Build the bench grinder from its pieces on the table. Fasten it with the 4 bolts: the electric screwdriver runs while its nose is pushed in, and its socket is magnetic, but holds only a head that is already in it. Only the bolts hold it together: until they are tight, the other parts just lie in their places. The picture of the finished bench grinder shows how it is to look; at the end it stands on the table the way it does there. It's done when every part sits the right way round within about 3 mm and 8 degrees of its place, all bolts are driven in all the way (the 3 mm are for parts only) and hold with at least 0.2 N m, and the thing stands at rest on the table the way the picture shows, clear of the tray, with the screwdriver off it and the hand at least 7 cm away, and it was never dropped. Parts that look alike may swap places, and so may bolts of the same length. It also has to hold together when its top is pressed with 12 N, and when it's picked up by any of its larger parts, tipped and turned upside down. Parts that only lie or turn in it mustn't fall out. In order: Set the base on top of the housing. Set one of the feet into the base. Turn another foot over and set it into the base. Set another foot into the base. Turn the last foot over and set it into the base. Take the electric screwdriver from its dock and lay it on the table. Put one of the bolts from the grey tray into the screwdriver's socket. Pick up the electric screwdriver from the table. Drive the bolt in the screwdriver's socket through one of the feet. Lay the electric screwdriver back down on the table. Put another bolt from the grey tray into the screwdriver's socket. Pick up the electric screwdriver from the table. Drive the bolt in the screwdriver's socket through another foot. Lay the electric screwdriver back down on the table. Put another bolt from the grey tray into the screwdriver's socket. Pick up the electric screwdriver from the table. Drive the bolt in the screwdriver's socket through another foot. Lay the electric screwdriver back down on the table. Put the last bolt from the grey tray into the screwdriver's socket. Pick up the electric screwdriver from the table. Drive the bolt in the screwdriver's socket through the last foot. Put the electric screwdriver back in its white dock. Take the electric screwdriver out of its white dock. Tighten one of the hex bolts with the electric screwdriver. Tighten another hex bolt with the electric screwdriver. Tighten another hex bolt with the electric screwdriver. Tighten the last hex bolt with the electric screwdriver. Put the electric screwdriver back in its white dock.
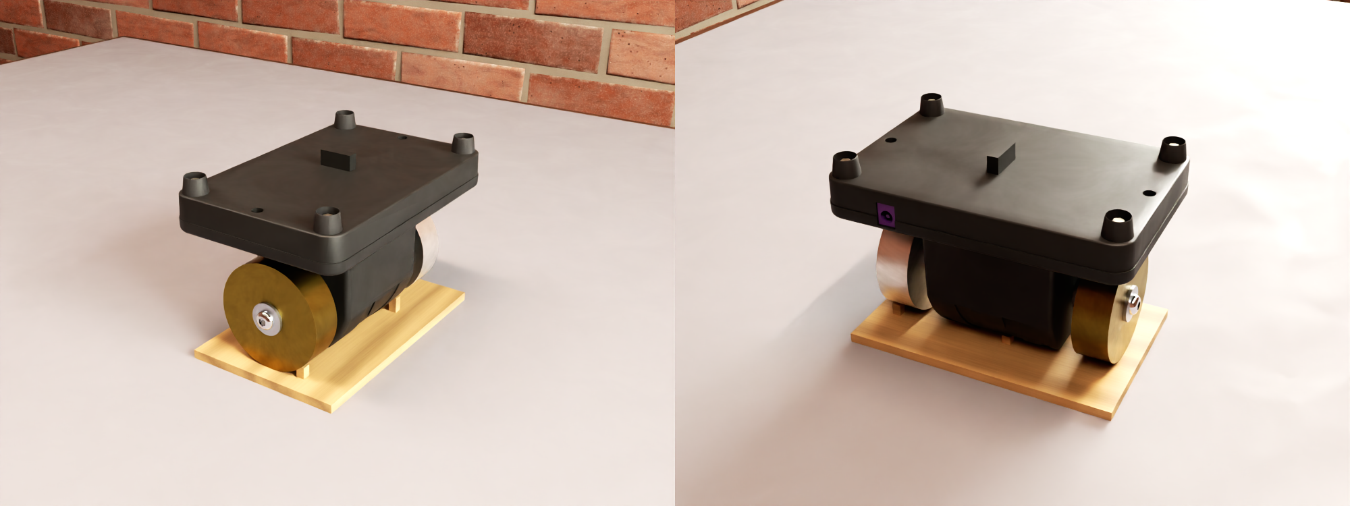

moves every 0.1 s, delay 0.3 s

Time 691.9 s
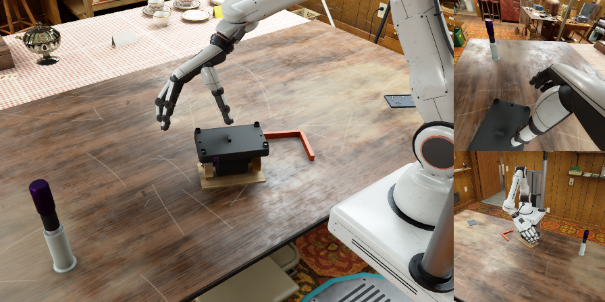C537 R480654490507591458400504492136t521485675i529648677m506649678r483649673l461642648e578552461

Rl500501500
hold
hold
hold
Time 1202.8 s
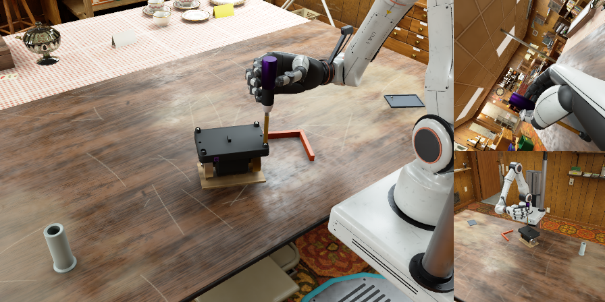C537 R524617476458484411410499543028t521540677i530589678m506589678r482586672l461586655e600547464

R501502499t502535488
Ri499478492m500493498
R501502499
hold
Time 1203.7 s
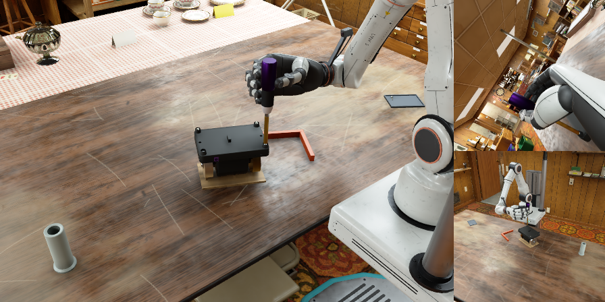C537 R524618476458483411410499543028t522540677i530589678m506588678r483586672l461586655e600547465

hold
hold
hold
Rt501535488
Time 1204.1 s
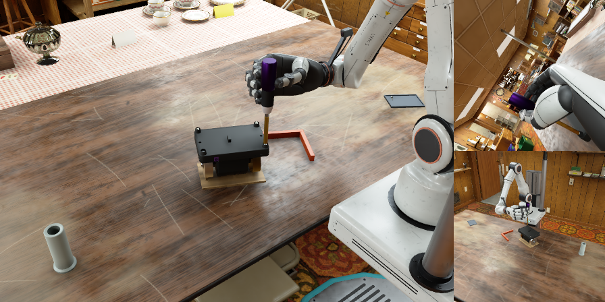C537 R524618476458483411410499543028t522540677i530589678m506588678r483586672l461586655e600547465

hold
R500502499
hold
hold
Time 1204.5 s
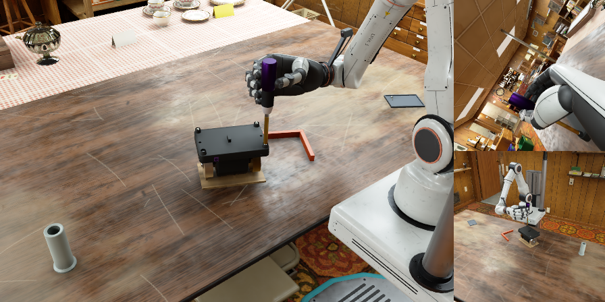C537 R524618476458483411410499543028t522540677i530589678m506588678r483586672l461586655e600547466

hold
hold
hold
hold
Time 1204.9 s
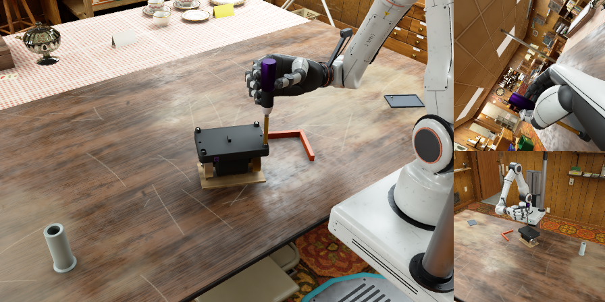C537 R523618476458483411410499543028t522540677i530589678m506588678r483586672l461586655e600547466

hold
hold
hold
hold
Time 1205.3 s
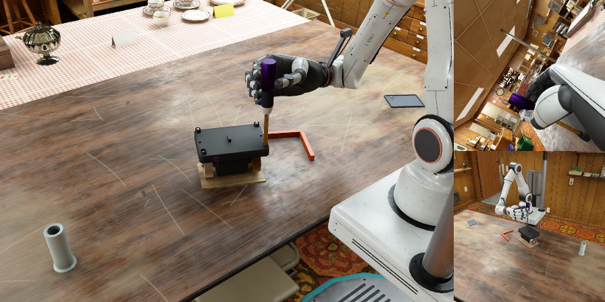C537 R523618476458483411410499543028t522540677i530589678m506588678r483586672l461586655e600547466

hold
hold
Rt500535488
hold
hold
hold
hold
hold
hold
hold
Rm501492497
hold
hold
hold
hold
Rm500493497
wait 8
R501500499
R501499499
R501497499
R501494499
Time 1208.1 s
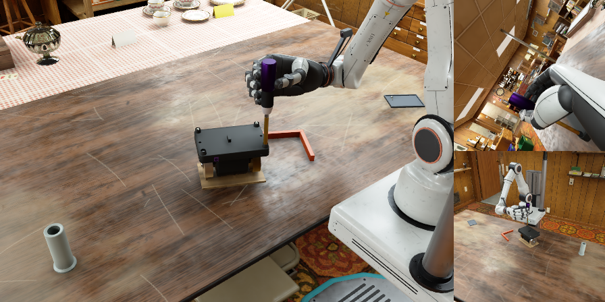C537 R523618476458483411410499543028t522540677i530589678m506588678r483586672l461586655e600547465

R501490500t500535488
R501486500
R501487499
R501489499
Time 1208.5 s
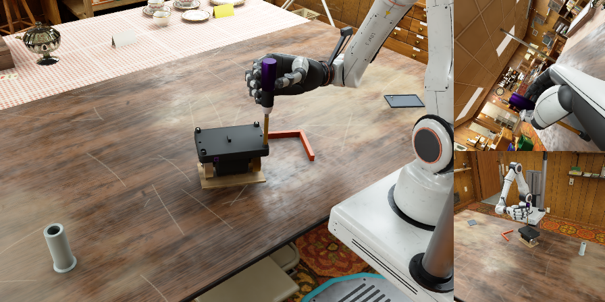C537 R524617475458484411410499543028t521540677i530589678m506588678r483586672l461586655e600547464

R501493499t501535488
R501496500
hold
hold
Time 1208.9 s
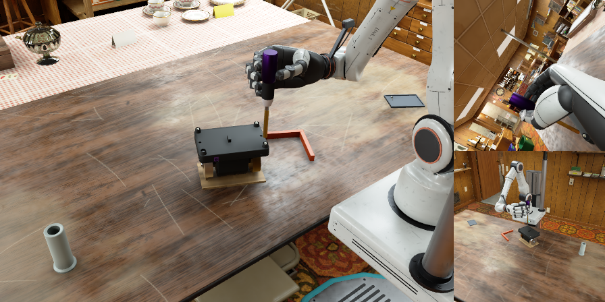C537 R524612475458484411410499543028t521540677i530589678m506589678r482586672l461586655e602545460

hold
hold
hold
hold
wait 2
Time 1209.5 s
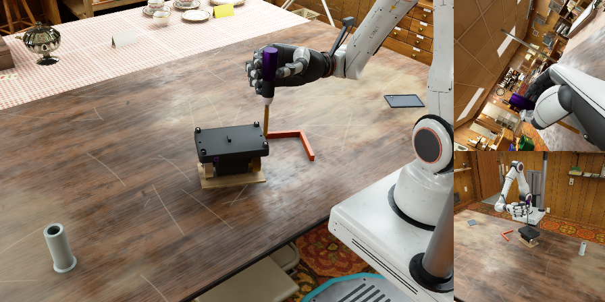C537 R524611475458484411410499543028t521540677i530589678m506589678r482586672l461586655e602545460

hold
hold
hold
hold
Rt502535488
hold
hold
hold
hold
hold
hold
hold
hold
Rm501493498
hold
hold
hold
hold
hold
hold
hold
hold
hold
hold
hold
hold
hold
hold
hold
hold
Rt503535488
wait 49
Rt503535488
hold
hold
hold
hold
hold
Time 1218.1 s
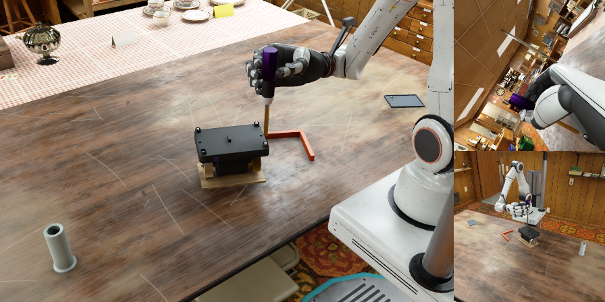C537 R524611475458484411410499543028t521540677i530589678m506589678r483586672l461586655e602545460

hold
hold
hold
hold
hold
hold
hold
hold
hold
hold
hold
hold
Rm500492497
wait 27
R501498500
R502496501501501500500
R505496504502502499500
R508498508504504498500
R513502514507506497500
R517507519510508496500
R520512522512509495500
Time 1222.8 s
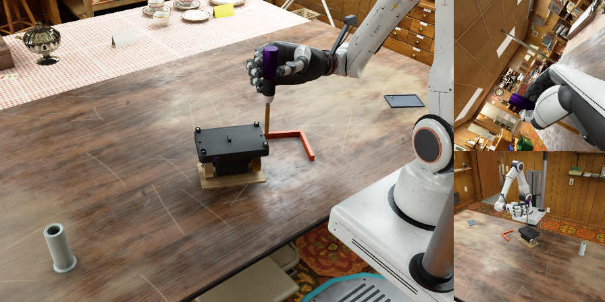C537 R524611476456485411410499544028t521540677i530589678m506589678r483586672l461586655e603544458

R522514524513510494500
R523516525514509493500
R522517525514508493500
R522518526514508492500
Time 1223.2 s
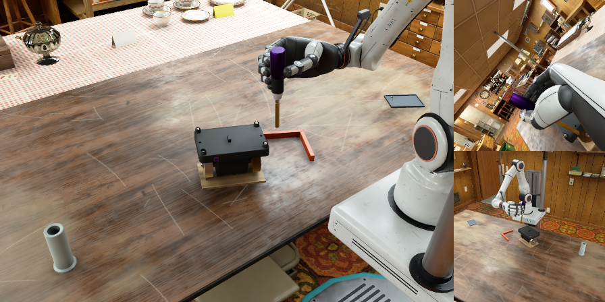C537 R531615485446500416416498554028t521540677i530589678m506589678r483586672l461586655e608543455

R522518526514507491500
R523518528514506490500
R522519529514506489500
R522520529514505489500
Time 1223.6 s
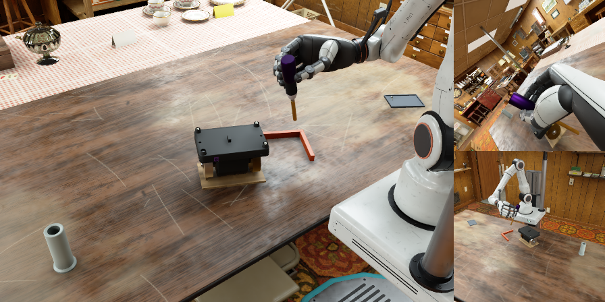C537 R541625498435526428425494566028t521540677i530589678m506589678r483586672l461586655e612542451

R522520528514504489500
R523521529514504488500
R523521529513503488500
R522520530512503488500
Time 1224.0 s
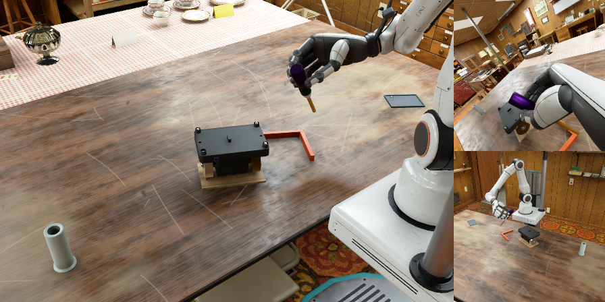C537 R550634510435546439429493570028t521540677i530589678m506589678r483586672l461586655e614542452

R521521530512502487500
R522522530512502487500
R522522530512501487500
R522522530511501487500
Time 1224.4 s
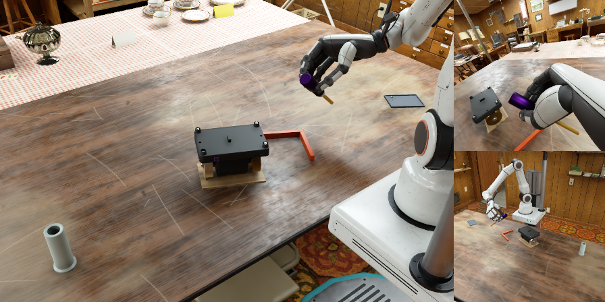C537 R561646525444569454431492572028t521540677i530589678m506588678r483586672l461586655e615543455

R521521530511501487500
R521522529511500487500
R521523530510500487500
R520524529509500488500
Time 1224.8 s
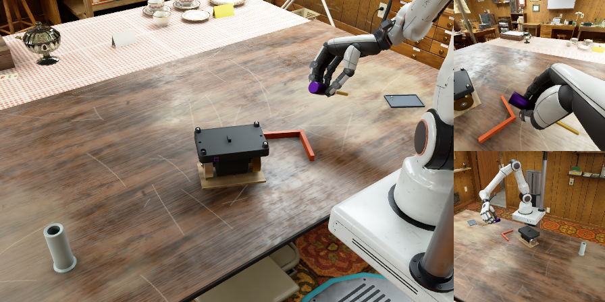C537 R572658539458584467431494572028t521540677i530589678m506588678r483586672l461586655e616544460

R519524527509499488500t502535488
R516523522508499490500
R512522517506500492500
R507521510504500495500
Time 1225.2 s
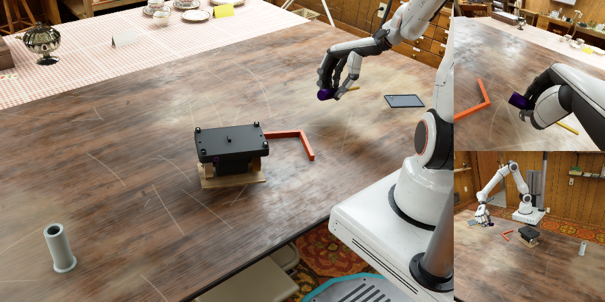C537 R581667551472593476430497572028t521540677i530589678m506588678r483586672l461586655e617546466

R503517505503499497500
R501512501
R500506500
R500503499
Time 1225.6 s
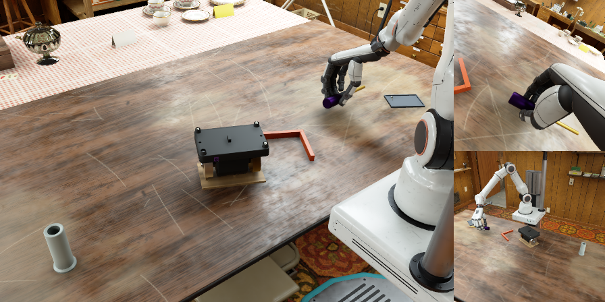C537 R587678560482597483430500571028t521540677i530589678m506588678r483586672l461586655e617550473

hold
hold
R500498499501501499500
hold
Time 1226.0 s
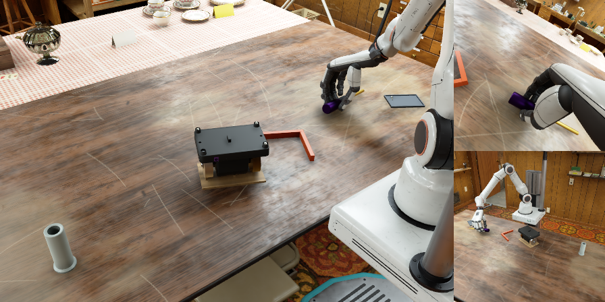C537 R588683560484597484429500570028t521540677i530589678m506588678r483586672l461586655e617551475

hold
hold
hold
hold
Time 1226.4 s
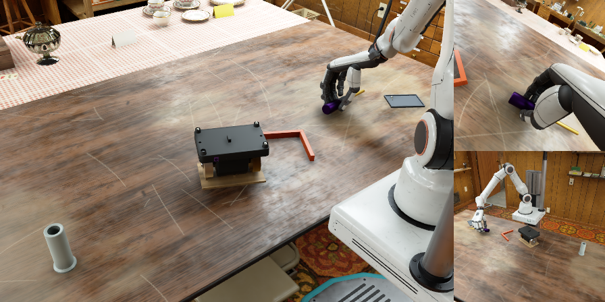C537 R588683560484598485430500571028t521540677i530589678m506588678r483586672l461586655e617551474

hold
R500498500
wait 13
Rt501535488
hold
hold
hold
hold
hold
hold
hold
R500499499501499500500
R500501499
R501502500501499499500
R501503500501498499500
R500503500
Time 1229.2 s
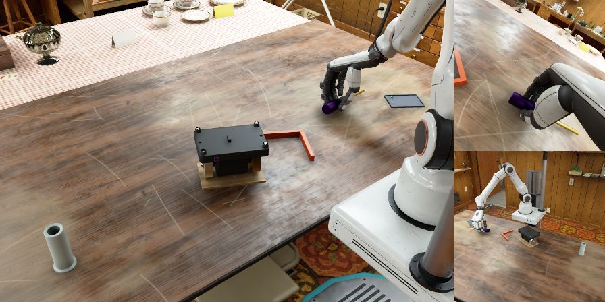C537 R588683560484598485429499571028t521540677i530589678m506588678r483586672l461586655e617551475

R500502499
R500501499
R500501499
R500498499i499478492
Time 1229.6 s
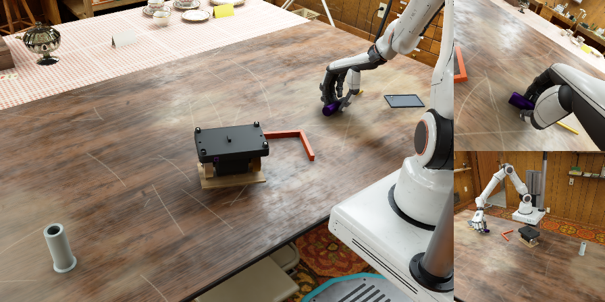C537 R588685561485598486428499569028t521540677i530589678m506588678r483586672l461586655e617552476

hold
hold
hold
hold
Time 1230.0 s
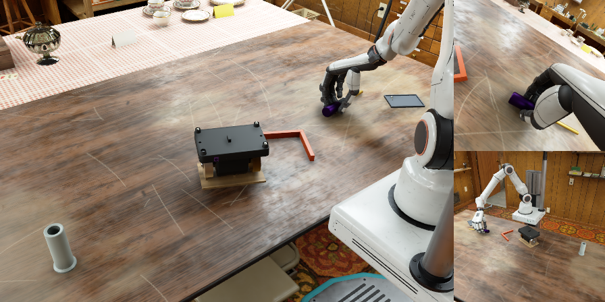C537 R588685560485598486428499569028t521540677i530589678m506588678r483586672l461586655e617552476

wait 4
R500499499t501523493i499485495m500495498r500497499
Rt500506499i500496499m500499500r500499500
Rt500499500i500501500m500501500r500501500l500501500
Rt500499500i500502500m500502500r500502500l500502500
Rt500499500i500502500m500502500r500502500l500503500
Rt500499500i500502500m500503500r500503500l500503500
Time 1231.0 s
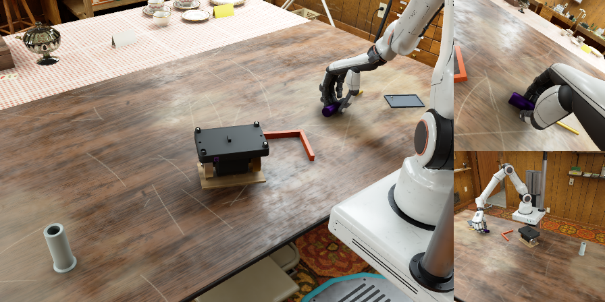C537 R588685561485598486428499569030t521538677i529589678m505589678r482586673l461586655e617552476

Rt500495500i500506500m500507500r500509500l500509500
Rt500491499i500511500m500512500r500513500l500514500
Rt500494499r500512500l501514500
Rl500510500
hold
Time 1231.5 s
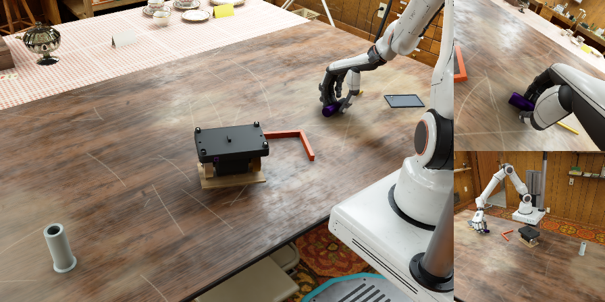C537 R588685560485598486428499569041t521534677i529595678m505596678r482594673l461594655e617552476

hold
hold
hold
hold
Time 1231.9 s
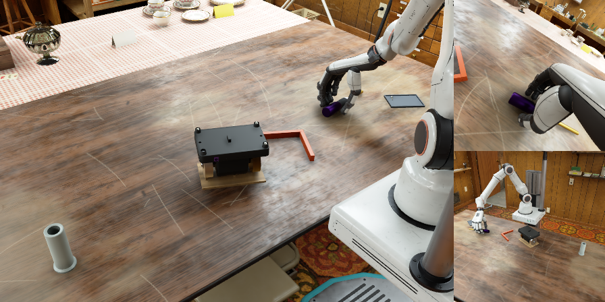C537 R588685560485598486428499569053t521529676i530603678m505603678r482604673l461607655e617552476

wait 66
R500498500
R500495500
R500490499
R500484499
R500480499
R500478499
R501481499
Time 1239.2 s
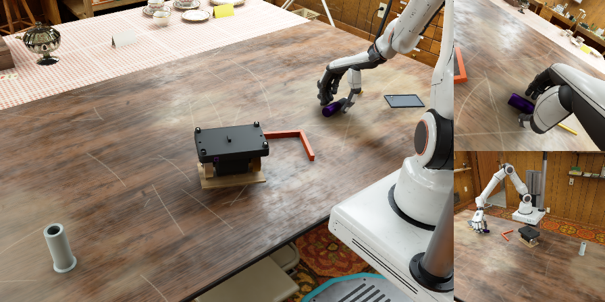C537 R588682560485598486428499569053t521529676i530603678m505603678r482604673l461607655e617550474

R500486499
R500492500
R500496500
hold
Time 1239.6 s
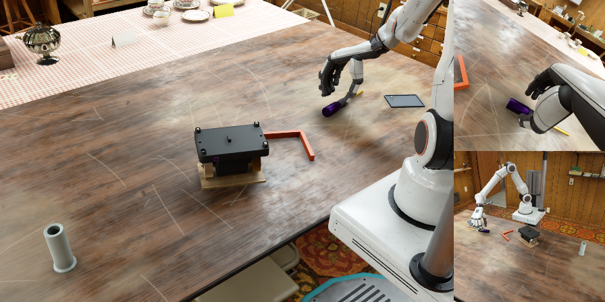C537 R588675560486598486428499569053t521529676i530603678m505603678r482604673l461607655e617548470

hold
hold
hold
hold
hold
